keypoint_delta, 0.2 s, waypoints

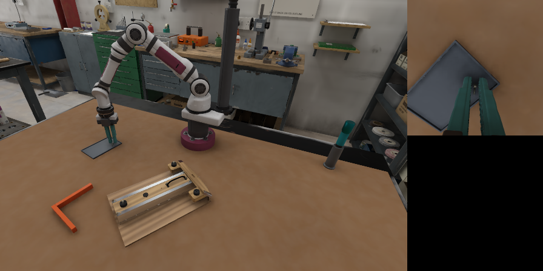R -408 578 808, 0 100 -2, 100 0 10, 10. Camera 599, 2 55 83, 100 -4 0

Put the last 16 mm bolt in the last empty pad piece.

R500503499
